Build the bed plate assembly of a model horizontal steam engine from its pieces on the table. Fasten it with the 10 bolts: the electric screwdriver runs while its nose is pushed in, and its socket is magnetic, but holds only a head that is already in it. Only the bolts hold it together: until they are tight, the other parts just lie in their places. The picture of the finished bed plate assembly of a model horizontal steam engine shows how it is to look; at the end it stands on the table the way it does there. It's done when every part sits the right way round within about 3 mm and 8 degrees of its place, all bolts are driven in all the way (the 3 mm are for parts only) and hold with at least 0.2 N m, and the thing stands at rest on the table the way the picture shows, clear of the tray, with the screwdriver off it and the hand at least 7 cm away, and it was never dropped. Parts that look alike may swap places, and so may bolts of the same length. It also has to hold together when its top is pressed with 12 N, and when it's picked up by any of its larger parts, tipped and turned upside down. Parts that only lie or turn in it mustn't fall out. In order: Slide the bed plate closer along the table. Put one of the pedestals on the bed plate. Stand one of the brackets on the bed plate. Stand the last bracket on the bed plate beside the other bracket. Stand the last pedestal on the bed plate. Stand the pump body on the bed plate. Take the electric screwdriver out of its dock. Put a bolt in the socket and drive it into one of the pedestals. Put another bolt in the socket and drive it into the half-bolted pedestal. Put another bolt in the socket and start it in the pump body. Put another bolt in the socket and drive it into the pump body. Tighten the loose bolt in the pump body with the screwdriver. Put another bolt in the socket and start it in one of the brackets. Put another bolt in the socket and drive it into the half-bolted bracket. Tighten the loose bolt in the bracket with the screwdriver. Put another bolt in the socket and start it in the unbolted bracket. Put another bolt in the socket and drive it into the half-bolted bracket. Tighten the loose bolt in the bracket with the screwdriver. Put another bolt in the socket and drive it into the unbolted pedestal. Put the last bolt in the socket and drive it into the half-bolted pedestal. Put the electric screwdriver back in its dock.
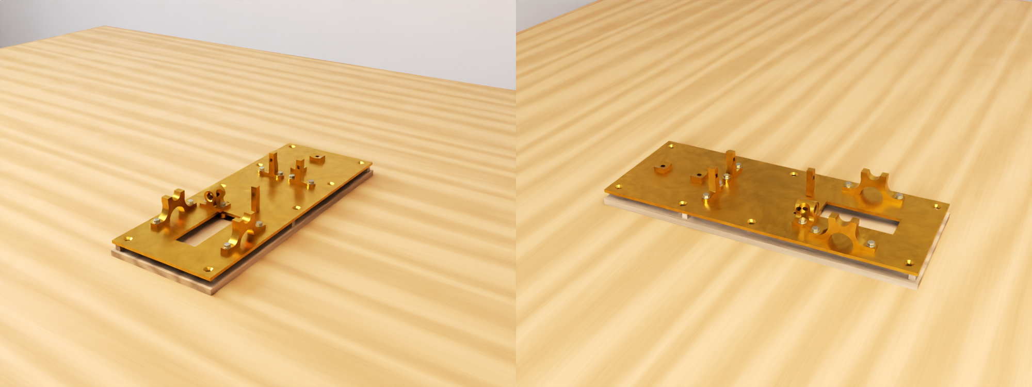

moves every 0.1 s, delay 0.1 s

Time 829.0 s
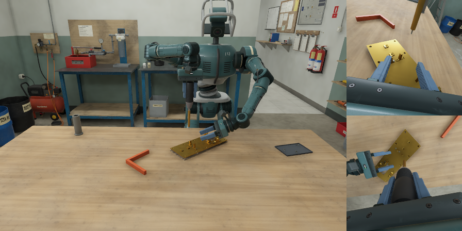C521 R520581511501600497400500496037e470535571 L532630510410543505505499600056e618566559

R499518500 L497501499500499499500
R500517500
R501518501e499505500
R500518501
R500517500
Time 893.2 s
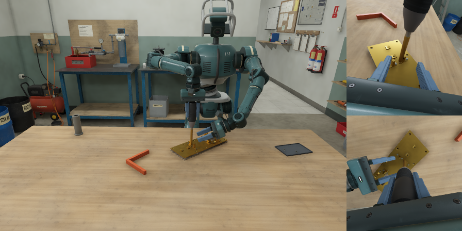C521 R523602507500600497400500496037e474543567 L530631509411545504504499600056e615565560

R500500500
hold
hold
hold
hold
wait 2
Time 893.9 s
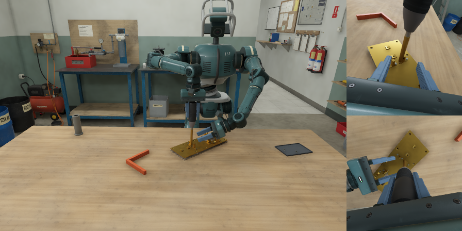C521 R523602507500600497400500496037e474543567 L530631509411545504504499600056e615565560

hold
hold
hold
hold
hold
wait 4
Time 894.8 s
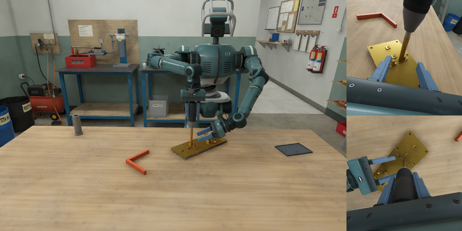C521 R523602507500600497400500496037e474543567 L530631509411545504504499600056e615565560

hold
hold
hold
hold
hold
hold
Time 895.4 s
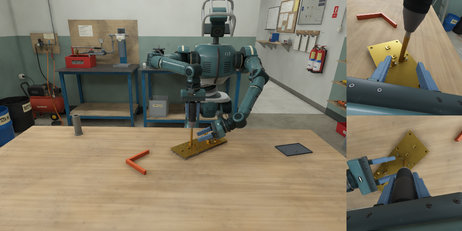C521 R523602507500600497400500496037e474543567 L530631509411545504504499600056e615565560

hold
hold
hold
hold
hold
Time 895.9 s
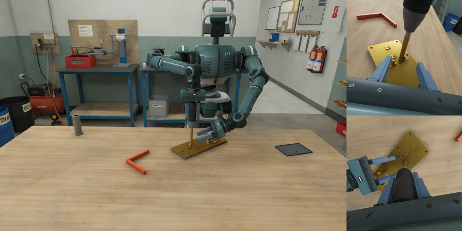C521 R523602507500600497400500496037e474543567 L530631509411545504504499600056e615565560

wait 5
R500501500
hold
R501501500
hold
R500501501
hold
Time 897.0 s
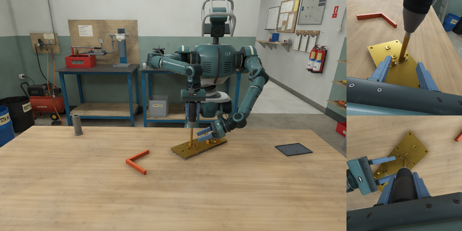C521 R523602507500600497400500496037e474543567 L530631509411545504504499600056e615565560

R500500501
R499500501
R499500500
R499500499
R500500498
